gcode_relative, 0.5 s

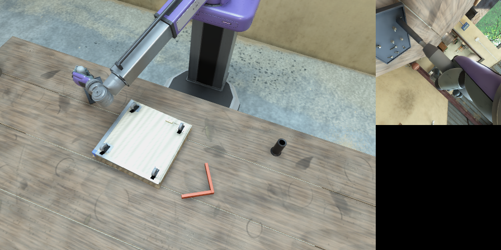R 587 -405 152, -92 -39 -6, 39 -90 -18, 0, tips 35 64 102, 19 32 74, 6 29 74, -9 26 69, -20 27 71. Base. Camera 1275 283 1107, -51 -14 -85, -35 94 5

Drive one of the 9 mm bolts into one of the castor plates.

G91 G1 X1.7 Y-1.3 Z4.4 A0.0 B-0.1 C-0.2 S0.2
